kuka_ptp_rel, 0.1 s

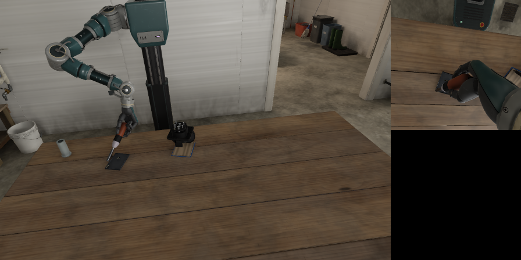R joints 69 43 -118 114 37 -71 -55, 424 -183 111, 70 -45 -56, -47 31 -83, 26, tips 15 26 124, 23 67 125, 6 67 126, -10 43 56, -22 42 51. Torso joints 838. Base. Camera 1441 108 761, -83 7 -56, 12 99 -6

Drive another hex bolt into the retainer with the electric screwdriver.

PTP_REL {A1 2.13, A2 1.36, A3 1.11, A4 -1.25, A5 7.46, A6 1.92, A7 -5.62}
GRIP(11.1)
